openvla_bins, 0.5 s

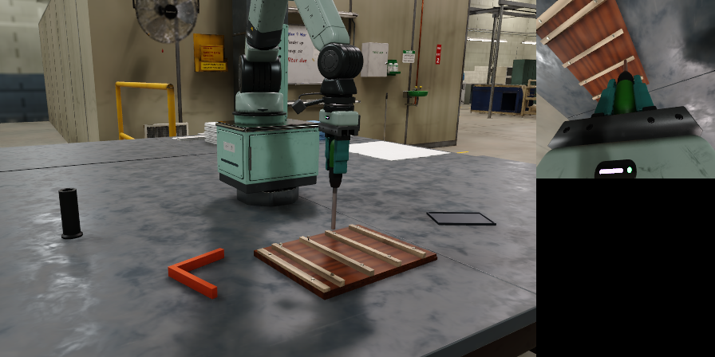R 150 -27 966, -1 97 23, -30 -22 93, 29. Camera 371, 0 -97 -22

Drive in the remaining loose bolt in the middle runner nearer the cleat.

87 127 102 128 128 128 1
